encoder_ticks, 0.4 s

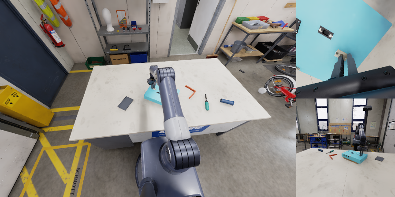R joints -2 79 36 0 65 -15, 700 23 80, -2 0 -100, -29 96 1, 12. Torso joints 586. Base. Head -6 54. Camera 15 146 842, 58 -6 -81, -10 -99 0
2025,2952,2462,2049,2784,1881,12,586,0,0,2048,1981,2662

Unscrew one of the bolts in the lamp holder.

2025,2947,2473,2048,2774,1880,0,586,0,0,2048,1980,2662
